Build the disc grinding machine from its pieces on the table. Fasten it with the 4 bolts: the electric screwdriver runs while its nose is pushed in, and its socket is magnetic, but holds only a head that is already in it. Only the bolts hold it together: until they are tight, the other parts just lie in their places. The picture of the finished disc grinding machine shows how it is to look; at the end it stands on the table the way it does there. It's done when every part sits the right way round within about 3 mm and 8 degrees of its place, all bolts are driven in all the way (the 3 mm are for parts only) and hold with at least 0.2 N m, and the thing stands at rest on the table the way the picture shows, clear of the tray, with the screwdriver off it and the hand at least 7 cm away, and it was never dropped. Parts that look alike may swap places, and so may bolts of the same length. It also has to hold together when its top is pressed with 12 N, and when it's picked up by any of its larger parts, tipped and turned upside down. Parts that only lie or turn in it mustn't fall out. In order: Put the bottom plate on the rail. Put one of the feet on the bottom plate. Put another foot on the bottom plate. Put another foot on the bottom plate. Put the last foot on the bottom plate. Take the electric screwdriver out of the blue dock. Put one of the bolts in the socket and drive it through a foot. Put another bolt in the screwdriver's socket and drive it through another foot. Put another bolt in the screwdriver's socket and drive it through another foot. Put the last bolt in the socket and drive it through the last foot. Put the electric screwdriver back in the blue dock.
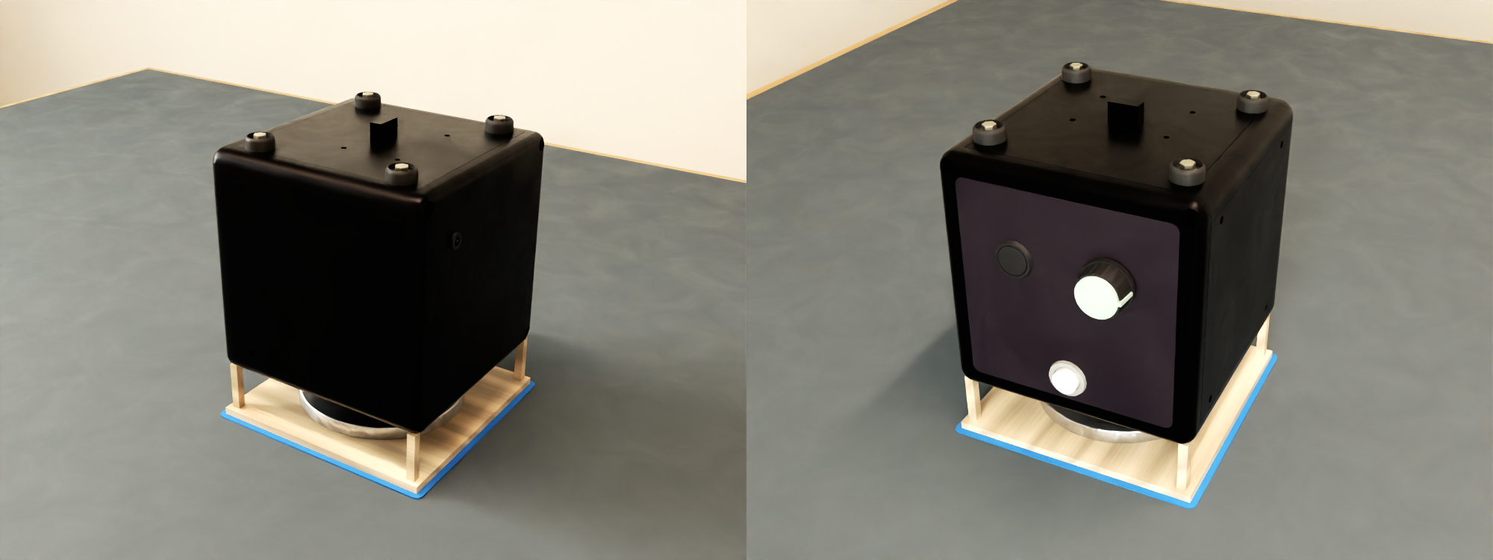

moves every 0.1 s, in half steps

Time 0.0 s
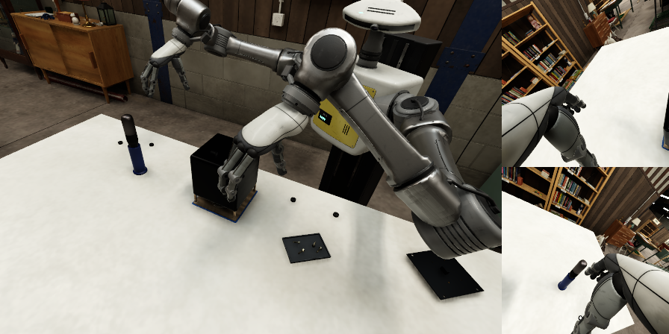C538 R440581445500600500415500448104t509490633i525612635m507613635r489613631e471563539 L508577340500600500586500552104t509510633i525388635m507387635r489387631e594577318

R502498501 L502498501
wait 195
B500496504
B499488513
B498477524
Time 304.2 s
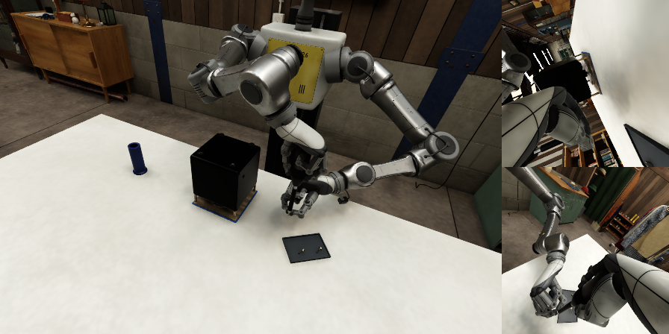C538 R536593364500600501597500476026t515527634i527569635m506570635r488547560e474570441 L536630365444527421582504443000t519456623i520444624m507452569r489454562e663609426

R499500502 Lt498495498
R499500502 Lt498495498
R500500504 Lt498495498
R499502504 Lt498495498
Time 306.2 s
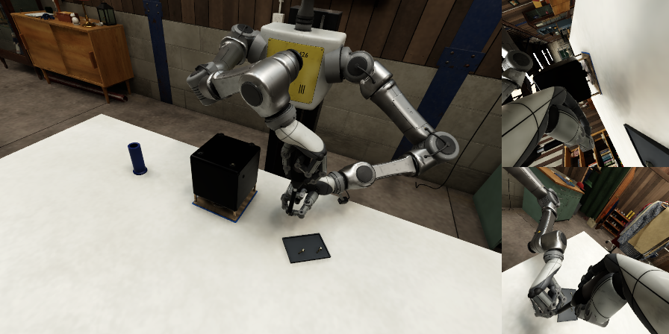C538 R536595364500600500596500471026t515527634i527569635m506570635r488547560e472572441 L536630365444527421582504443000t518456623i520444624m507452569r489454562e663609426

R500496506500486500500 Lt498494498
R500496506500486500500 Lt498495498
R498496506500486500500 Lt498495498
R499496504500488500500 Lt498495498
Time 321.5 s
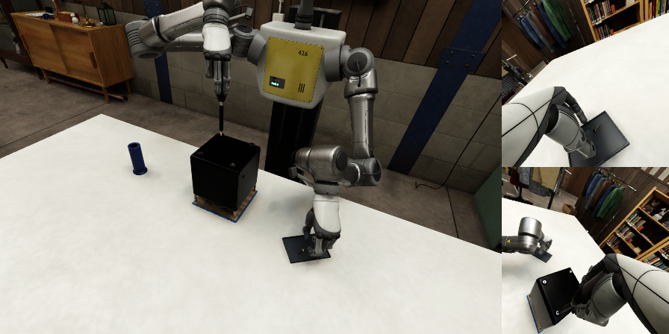C538 R485564414499600501508501400027t515527634i525570636m506570635r488547560e415554480 L549642348487599498487500599006t517465622i518433624m507453580r489456571e611636424

R501500503t507530490
R501500503t507530490
Rt507530490
Ri498485495
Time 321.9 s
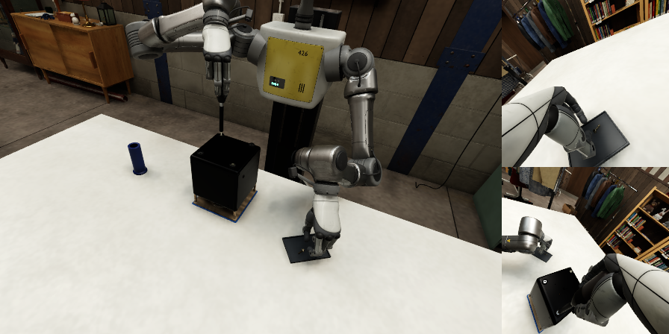C538 R485565414499600501508501400027t515527634i525570636m506570635r488547560e415554480 L549642348487599498487500599006t517465622i518433624m507453580r489456571e611636424

hold
hold
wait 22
R504496501
hold
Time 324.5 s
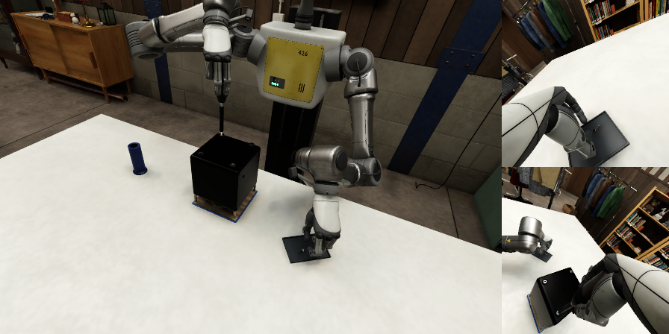C538 R486565414499600501508501400027t515527634i526570636m506570635r488547560e415554480 L549642348487599498487500599006t517465622i518433624m507453580r489456571e611636424

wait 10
Rt505530489
Rt505530489
Rt505530489
Rt505530489
Rt505530490
Rt505530490
Rt505530490
Rt505530490
Rt505530490
Rt505530490
Rt505530490
Rt505530490
Rt505530490
Rt505530490
Rt505530490
R501498503t505530490
R502500501t505530490
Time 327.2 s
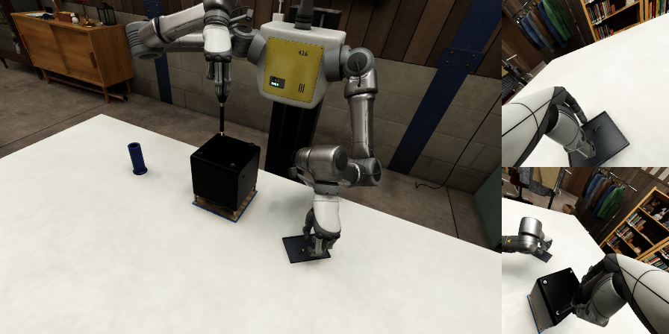C538 R486565414499600501508501400027t515527634i526570636m506570635r488547560e415554480 L549642348487599498487500599006t517465622i518433624m507453580r489456571e611636424

R502500501t505530490
R499502502t505530490
Rt505530490
R501500503t504530490
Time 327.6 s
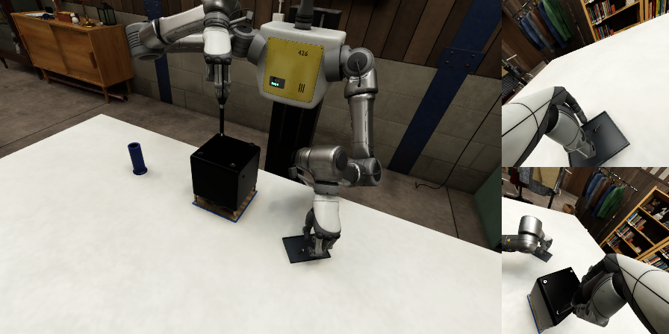C538 R486566414499600501508501400027t515527634i526570636m506570635r488547560e415555480 L549642348487599498487500599006t517465622i518433624m507453580r489456571e611636424

Rt504530490
Rt504530490
Rt504530489
Rt504530489
Rt504530490
Rt504530490
Rt504530490
Rt504530490
Rt504530490
Rt504530490
Rt504530490
Rt504530490
Rt504530490
Rt504530490
Rt504530490
Rt504530490
Rt504530490
Rt504530490
Rt504530490
Rt504530490
Rt504530490
Rt504530490
Rt504530490
Rt504530490
Rt504530490
Rt504530490
R501500503t504530490
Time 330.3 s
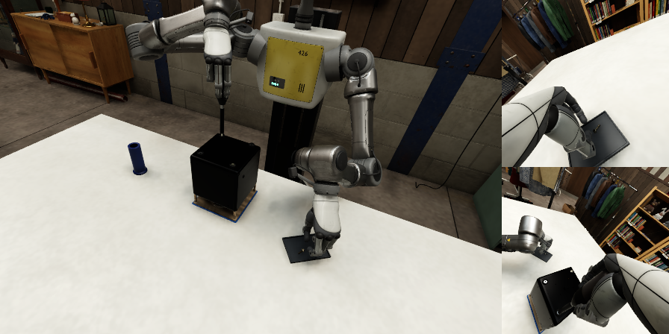C538 R486566414499600501508501400027t515527634i526570636m506570635r488547560e415555480 L549642348487599498487500599006t517465622i518433624m507453580r489456571e611636424

R501504503t503530490
Rt503530490
R501502503t503530490m500487495
R501504503t503530490
R499504502t503530490
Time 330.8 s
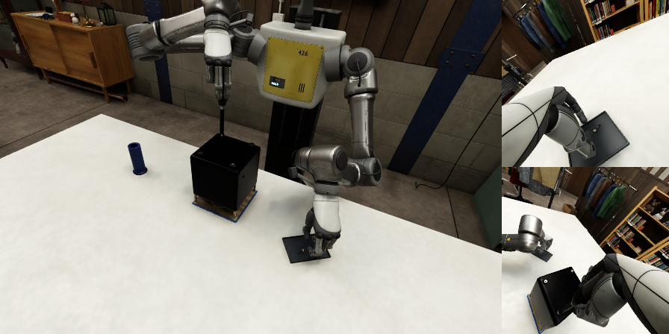C538 R486567414499600500508500400027t515527634i526570636m507570635r488547560e415556480 L549642348487599498487500599006t517465622i518433624m507453580r489456571e611636424

R499504502t503530490
Rt503530490
R501504503t503530490
R501506503t503530490
Rt503530490i498486495
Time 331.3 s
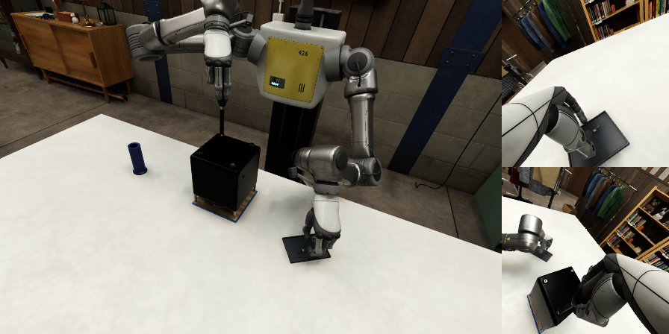C538 R486567414499600500508500400027t515527634i526570636m507570635r488547560e415556480 L549642348487599498487500599006t517465622i518433624m507453580r489456571e611636424

Rt503530490
Rt503530490
Rt503530490
Rt503530490
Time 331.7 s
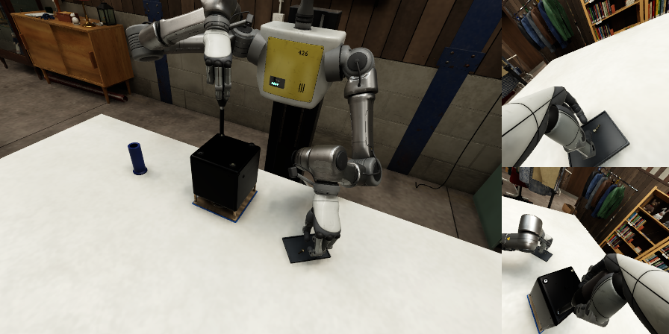C538 R486567414499600500508500400026t515527634i526570635m507570635r488547560e415556480 L549642348487599498487500599006t517465622i518433624m507453580r489456571e611636424

R501506503t503530490
Rt503530490
Rt503530490
Rt503530490
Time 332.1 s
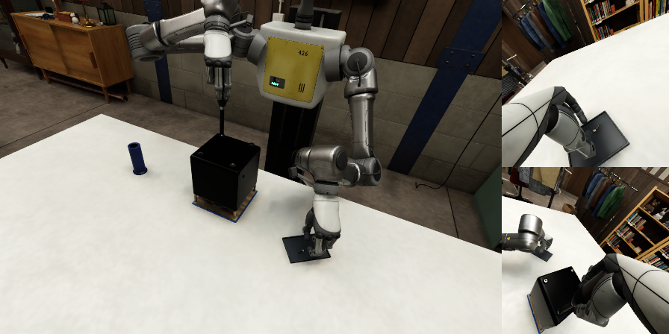C538 R486568414499600500508500400026t515527634i526570635m507570635r488547560e415556480 L549642348487599498487500599006t517465622i518433624m507453580r489456571e611636424

Rt503530490
R501506503t503530490
Rt503530490
Rt503530490
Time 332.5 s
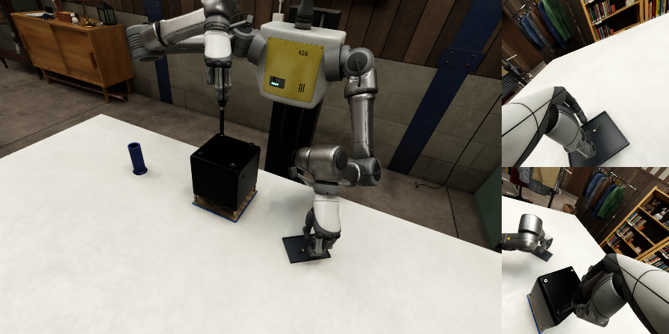C538 R486568414499600500508500400026t515527634i526570635m507570635r488547560e415556480 L549642348487599498487500599006t517465622i518433624m507453580r489456571e611636424

Rt503530490
R501506503t503530490
Rt503530490
Rt503530490
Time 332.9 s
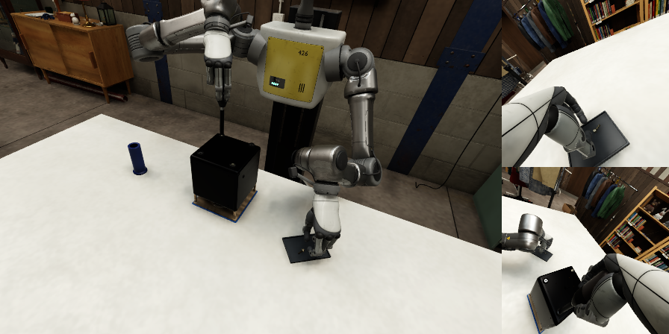C538 R486568414499600500508500400026t515527634i526570635m507570635r488547560e415556480 L549642348487599498487500599006t517465622i518433624m507453580r489456571e611636424

Rt503530490
R499506502t503530490
Rt503530490
R501506503t503530490
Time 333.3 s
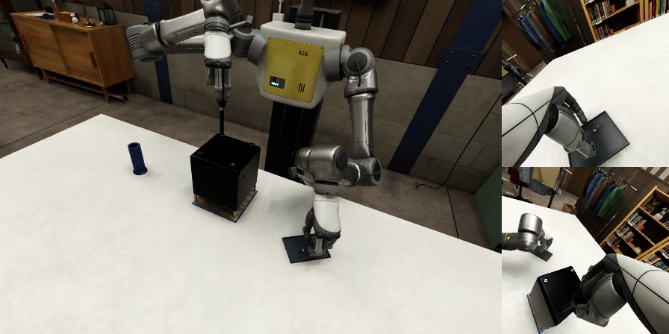C538 R486568414499600500508500400026t515527634i526570635m507570635r488547560e415557480 L549642348487599498487500599006t517465622i518433624m507453580r489456571e611636424

Rt503530490
R501506503t503530490
Rt503530490
R501506503t503530490
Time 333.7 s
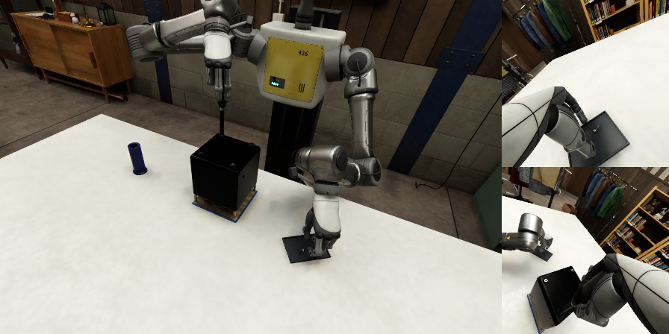C538 R486568414499600500508500400026t515527634i526570635m507570635r488547560e415557480 L549642348487599498487500599006t517465622i518433624m507453580r489456571e611636424

Rt503530490
R501506503t503530490
Rt503530490
R501508503t503530490
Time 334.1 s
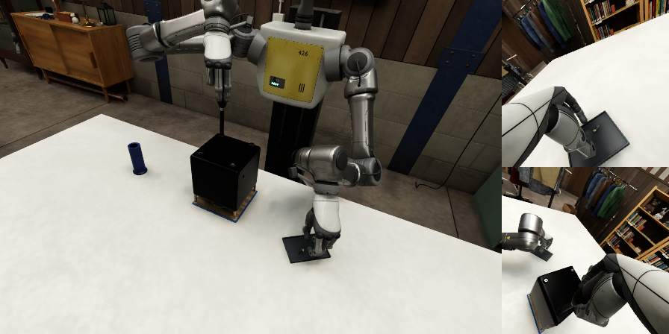C538 R486568414499600500508500400026t515527634i526570635m507570635r488547560e415557480 L549642348487599498487500599006t517465622i518433624m507453580r489456571e611636424

Rt503530490
Rt503530490
Rt503530490
Rt503530490
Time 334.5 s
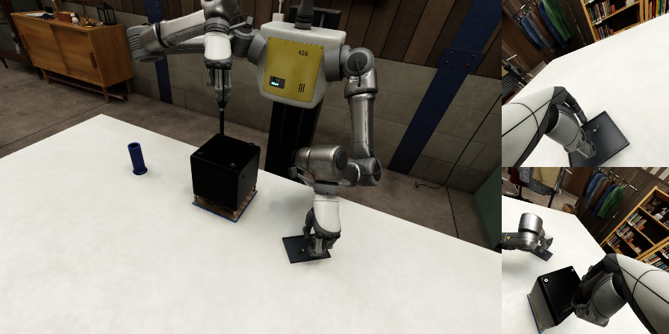C538 R486569414499600500508500400026t515527634i526570635m507570635r488547560e415557480 L549642348487599498487500599006t517465622i518433624m507453580r489456571e611636424

Rt503530490
Rt503530490
R501506503t503530490
Rt503530490
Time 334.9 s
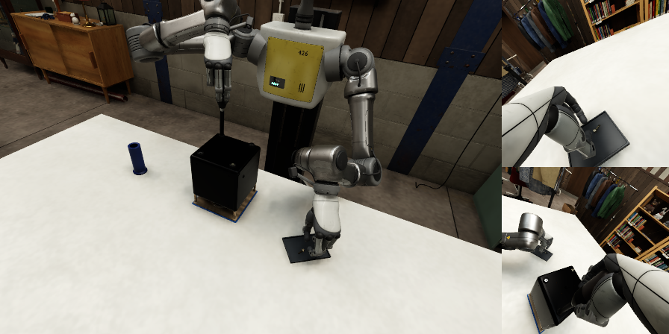C538 R486569414499600500508500400026t515527634i526570635m507570635r488547560e415557480 L549642348487599498487500599006t517465622i518433624m507453580r489456571e611636424

Rt503530490
R501506503t503530490
Rt503530490
R501508503t503530490
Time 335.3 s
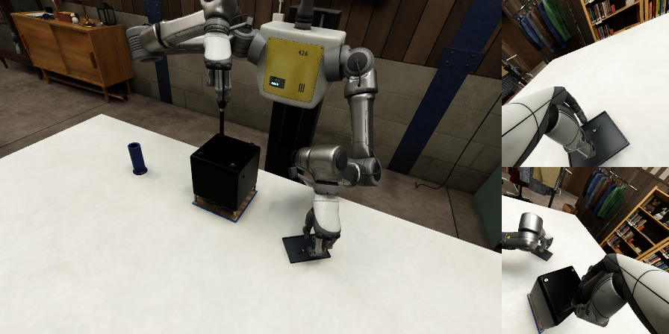C538 R486569414499600500508500400027t515527634i526569635m507571635r488547560e415557480 L549642348487599498487500599006t517465622i518433624m507453580r489456571e611636424

R501506503500500500500t504530490m499486494
Rt504530490i497487496
R501506503t504530490
Rt504530490
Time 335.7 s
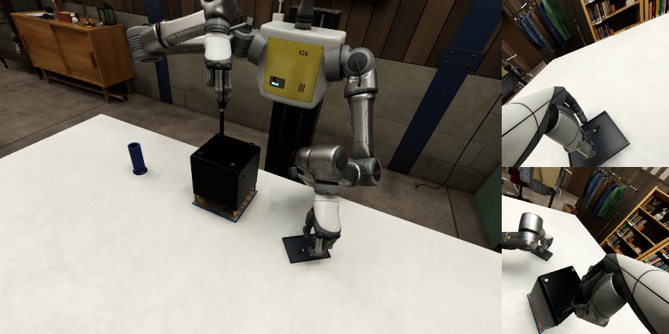C538 R486569414498600500508500400027t515527634i526570635m507570635r488547560e415557480 L549642348487599498487500599006t517465622i518433624m507453580r489456571e611636424

Rt504530490
Rt504530490
Rt504530490
Rt504530490e496502505
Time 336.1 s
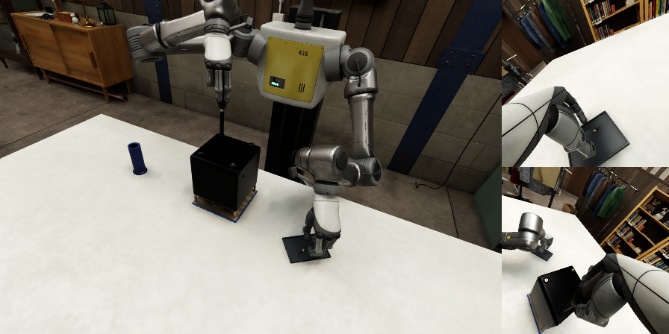C538 R486569414499600500508500400027t515527634i526570635m507570635r488547560e415557480 L549642348487599498487500599006t517465622i518433624m507453580r489456571e611636424

Rt504530490
R499504502t504530490
R501498503t503530490
R500494504t503530490
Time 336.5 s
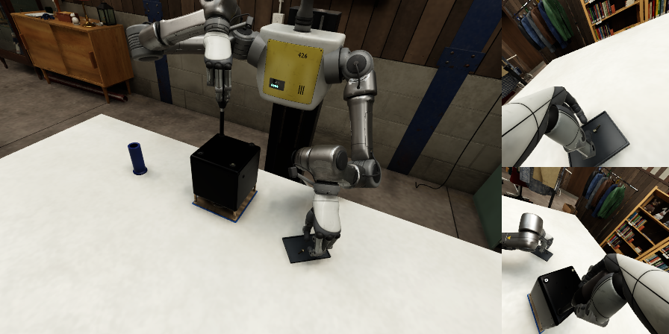C538 R486568414499600500508501400027t515527634i526570635m507570635r488547560e415556480 L549642348487599498487500599006t517465622i518433624m507453580r489456571e611637423

R501488503t503530490
R499480502t503530490
R500468504t503530490
R502466505t503530490
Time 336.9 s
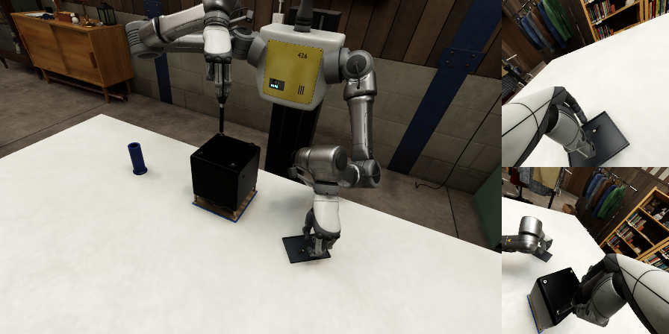C538 R486564414499600500508501400027t515527634i526570635m507570635r488547560e415554480 L549642348487599498487500599006t517465622i518433624m507453580r489456571e611637423

R503470503t503530490
R501480503t503530490
Rt503530490
Rt503530490
Rt503530490
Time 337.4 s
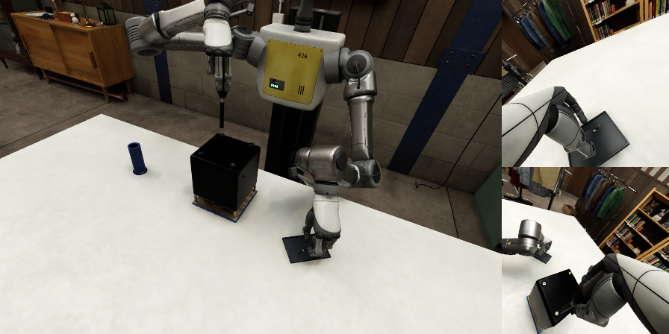C538 R486561414499600500508501400027t515527634i526570635m507570635r488547560e416551480 L549642348487599498487500599006t517465622i518433624m507453580r489456571e611637423

Rt503530490
Rt503530490
Rt503530490
Rt503530490
Rt503530490
Rt503530490
Rt503530490
Rt503530490
Rt503530490
Rt503530490
Rt503530490
Rt503530490
Rt503530490
Rt503530490
Rt503530490
Rt503530490
Rt503530490
Rt503530490
Rt503530490
Rt503530490
Rt503530490
Rt503530490
Rt503530490
Rt503530490
Rt503530490
Rt503530490
Rt503530490
Rt503530490
Rt503530490
Rt503530490
Rt503530490
Rt503530490
Rt503530490
Rt503530490
Rt503530490
Rt503530490
Rt503530490
Rt503530490
Rt503530490
Rt503530490
Rt503530490
Rt503530490
Rt503530490
Rt503530490
Rt503530490
Rt503530490
Rt503530490
Rt503530490
Rt503530490
Rt503530490
Rt503530490
Rt503530490
Rt503530490
Rt503530490
Rt502530490
Rt502530490
Rt502530490
Rt502530490
Rt502530490
Rt502530490
Rt502530490
Rt502530490
Rt502530490
Rt502530490
Rt502530490
Rt502530490
Rt502530490
Rt502530490
Rt502530490
Rt502530490
Rt502530490
Rt502530490
Rt502530490
Rt502530490
Rt502530490
Rt502530490
Rt502530490
Rt502530490
Rt502530490
Rt502530490
Rt502530490
Rt502530490
Rt502530490
Rt502530490m499486495
Rt502530490
Rt502530490
Rt502530490
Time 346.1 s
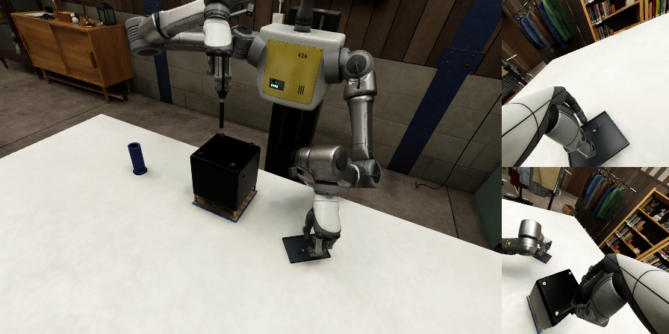C538 R486561414499600500508501400027t515527634i526570635m506570636r488547560e416551480 L549642348487599498487500599006t517465622i518433624m507453580r489456571e611637423

Rt502530490
Rt502530490
Rt502530490
Rt502530490
Rt502530490
Rt502530490
Rt501530490
Rt501530490
Rt501530490
Rt501530490
Rt501530490
Rt501530490
Rt501530490
Rt501530490
Rt501530490
Rt501530490
Rt501530490
Rt501530490
Rt501530490
Rt500530490
Rt500530490
Rt500530490
Rt500530489m501486494
Rt500530489
Rt500530490
Rt500530490
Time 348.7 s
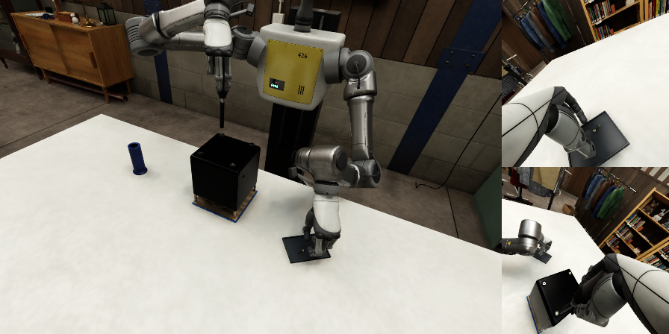C538 R486561414499600500508501400027t515527634i526570635m507570636r488547560e416551480 L549642348487599498487500599006t517465622i518433624m507453580r489456571e611637423

Rt500530490
Rt500530490
Rt500530490
Rt500530490
Rt500530490
Rt500530490
Rt500530490
Rt500530490
Rt500530490 L499498502
Rt500530490 L496502500
Rt500530490 L493506497
Rt500530490 L488512498
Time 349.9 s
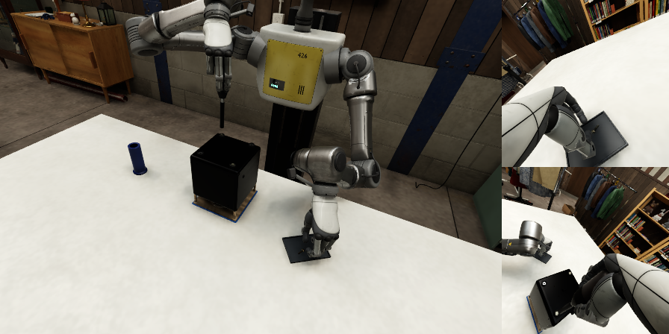C538 R486561414499600500508501400027t515527634i526570635m507570636r488547560e416551480 L548643348487599498487500599006t517465622i518433624m507453580r489456571e610637423

Rt500530490 L488514498
Rt500530490 L489516500
Rt500530490 L494516500
Rt500530490 L497512501
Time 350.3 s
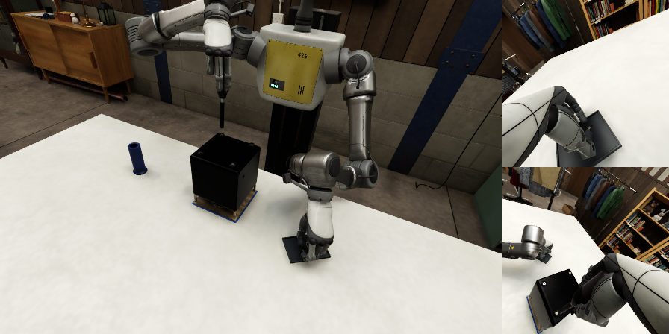C538 R486561414499600500508501400027t515527634i526570635m507570636r488547560e416551480 L545647347487599498487500599006t517465622i518433624m507453580r489456571e609638424

Rt500530490 L499508502
Rt500530490
Rt500530490
Rt500530490 L501500503
Rt500530490
Rt501530490
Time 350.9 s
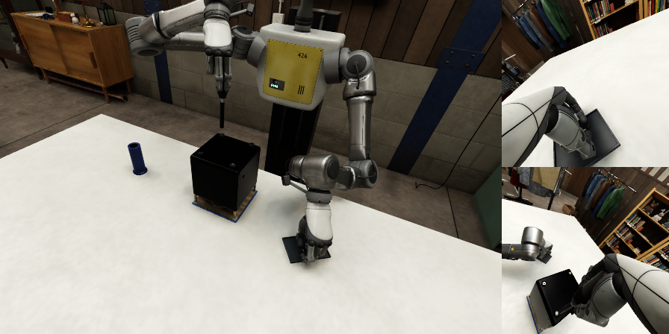C538 R486561414499600500508501400027t515527634i526570635m507570636r488547560e416551480 L545648347487599498487501599006t517465622i519433624m507453580r489456571e609639425

Rt501530490
Rt501530490
Rt501530490m499486494 Lt501498500i500502500
Rt501530490 Lt501495500i500505500
Rt501530490 L500500500
Rt501530490 Lt501495500i501505500
Rt501530490 Lt501495500i501504500
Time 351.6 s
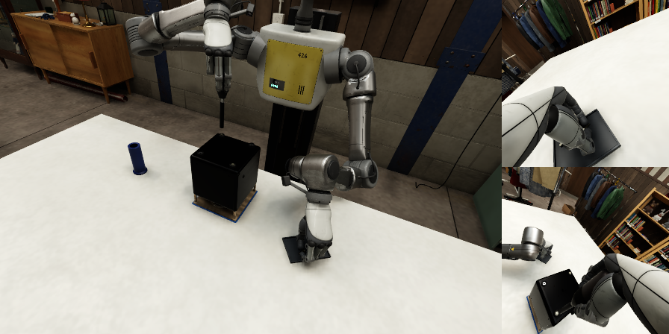C538 R486561414499600500508501400027t515527634i526570635m507570636r488547560e416551480 L545648347487599498487501599000t518460622i519438623m507453580r489456571e609639425

Rt501530490 Lt501495500i500504500
Rt501530490 Lt501495500i500504500
Rt501530490 Li500504500
Rt501530490 L499500504t500498499i500501499
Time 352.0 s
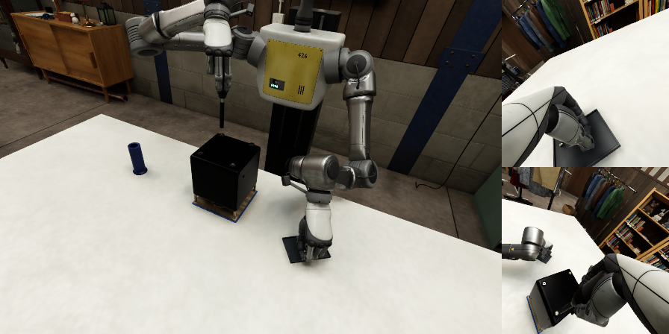C538 R486561414499600500508501400027t515527634i526570635m507570636r488547560e416551480 L545648347487599498487501599000t519456623i519441624m507453580r489456571e609639425

Rt501530490 Lt500496498i501504498m500500497r500500497
Rt501530490 L501502503t500496498
Rt500530490 Lt500495498m500500496r500500497
Rt500530490 Lt500495498m500500497r500500497
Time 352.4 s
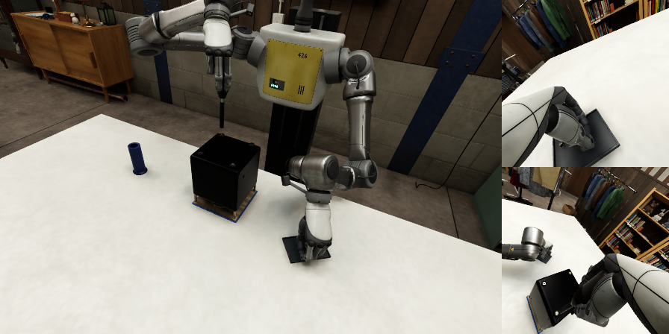C538 R486561414499600500508501400027t515527634i526570635m507570635r488547560e416551480 L545648347487599498487501599000t519455622i520442623m507453577r489456568e609639425

Rt500530490 L501502503m500500497r500500497
Rt500530490 L501504503t500496499i500504498m500500497r500500497
Rt500530490 Lt500496499m500500497r500499497
Rt500530490 L502504501t500496499m500500497
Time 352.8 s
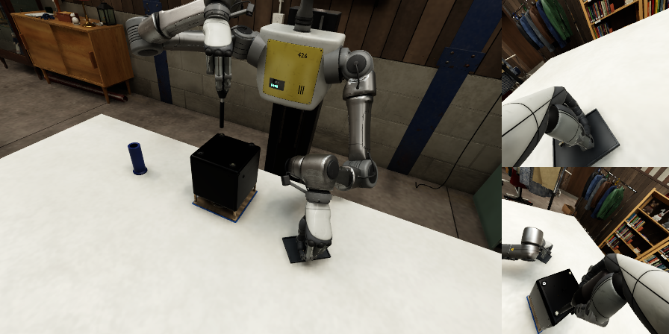C538 R486561414499600500508500400027t515527634i526570635m507570635r488547560e416551480 L545648347487599498487501599000t519455622i519442623m507453573r489456564e609639425

Rt500530490 L502502501t500496499m500499497r500499498
Rt500530490 L502496501t500496499r500499498
Rt500530490 L502490501t500496499
Rt500530490 L501482503t500496499
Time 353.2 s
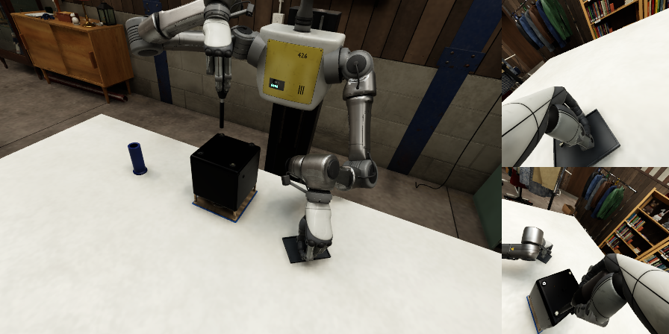C538 R486562414499600500508501400027t515527634i526570635m507570635r488547560e416551480 L545648347487599498487500599000t519455622i519442623m507452570r489455562e609639425

Rt500530490 L501474503t500496498
Rt500530490 L499472502t500496498
Rt500530490 L499482502t500496498
Rt500530490 Lt500496498
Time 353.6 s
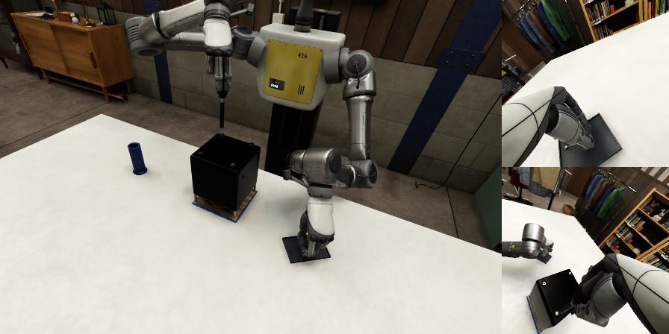C538 R486561414499600500508501400027t515527634i526570635m507570635r488547560e416551480 L545643347487599498487501599000t519455622i519442623m507452570r489455562e608637423

Rt500530490 Lt500496498
Rt500530490 Lt500496498
Rt500530490 Lt500496498
Rt500530490 Lt500496498
Rt500530490 Lt500496498
Rt500530490 Lt500496498
Rt500530490 Lt500496498
Rt500530490 Lt500496498
Rt500530490 Lt500496498
Rt500530490 Lt500496499
Rt500530490 Lt500496499
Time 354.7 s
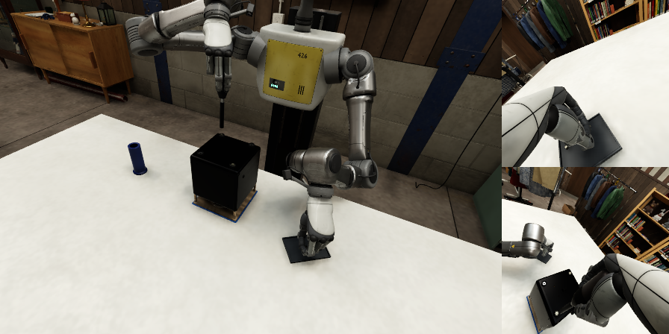C538 R486561414499600500508501400027t515527634i526570635m507570635r488547560e416551480 L545643347487599498487500599000t519455622i519442623m507452570r489455562e608637423

Rt500530490 Lt500496498
Rt500530490 Lt500496498
Rt500530490 Lt500496498
Rt500530490 Lt500496498
Rt500530490 Lt500496498
Rt500530490 Lt500496498
Rt500530490 Lt500496498
Rt500530490 Lt500496498
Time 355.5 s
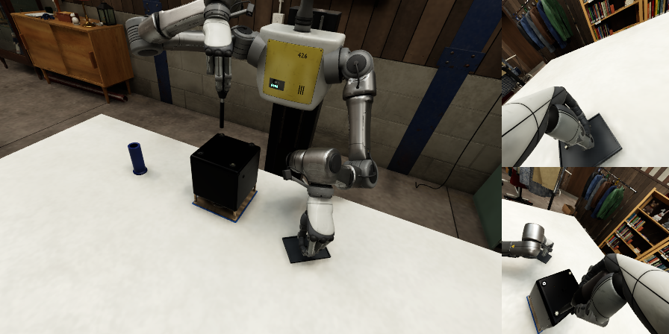C538 R486561414499600500508501400027t515527634i526570635m507570635r488547560e416551480 L545643347487599498487500599000t519455622i519442623m507452570r489455562e608637423

Rt500530490 L499494502498504499500t500496498
Rt500530490 L499492504497508497500t500496498
Rt500530490 L498488506494516493500t500496498
Rt500530490 L498486506491522490500t500496498
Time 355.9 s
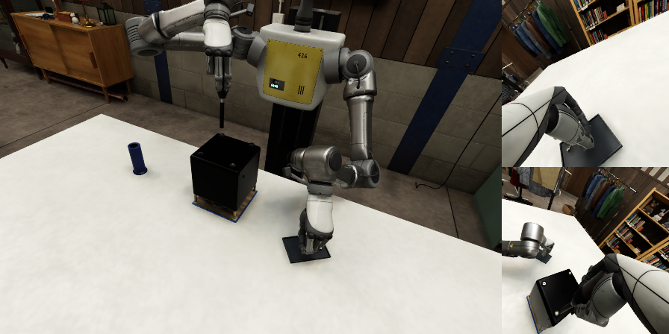C538 R486561414499600500508501400027t515527634i526570635m507570636r488547560e416551480 L545642348490599495496504600000t519455622i519442623m507452570r489455562e609637423

Rt500530490 L497484507490528488500t500496498
Rt500530490 L496484509490532486500t499496498
Rt500530490 L496484511490534486500t499496498e533482487
Rt500530490 L494486511490532488500t499496498
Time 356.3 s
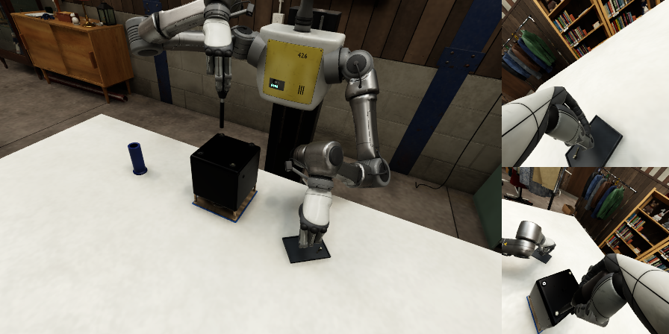C538 R486561414499600500508501400027t515527634i526570635m507570636r488547560e416551480 L544639349499599489521511597000t519455622i519442623m507452570r489455562e615634420

Rt500530490 L496486511490532488500t499496498
Rt500530490 L496486511492534488500t499496498
Rt500530490 L496486511492534488500t499496498
Rt500530490 L495486513490534488500t499496498
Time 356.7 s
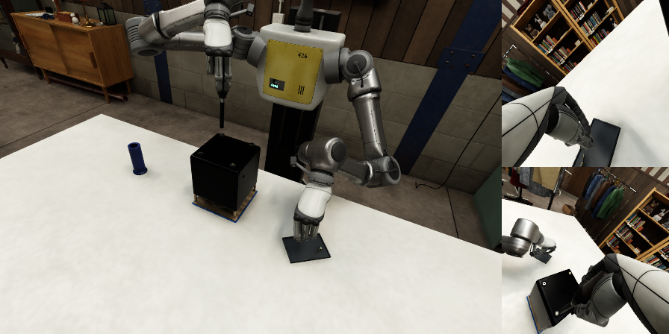C538 R486561414499600500508501400027t515527634i526570635m507570635r488547560e416551480 L543636351505598481546515588000t519455622i519442623m507452570r489455562e622630419

Rt500530490 L494486515490534488500t499496498
Rt500530490 L497488514489534489500t499496498
Rt500530490 L495490513490536492500t499496498
Rt500530490 L495490513490536492500t499496499
